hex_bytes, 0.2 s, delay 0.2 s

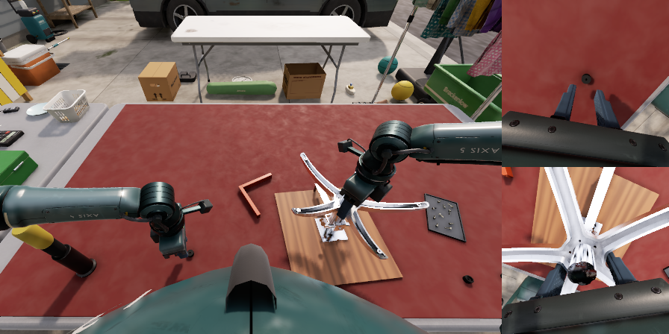R 250 465 299, -1 100 -1, 78 1 62, 63. L -178 559 235, 1 100 0, 25 0 -97, 32. Base. Head 0 47. Camera 618, 0 73 68, 100 0 0

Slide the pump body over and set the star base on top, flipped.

80080080D7F27FD803323800800800800800800B5B800800800800800
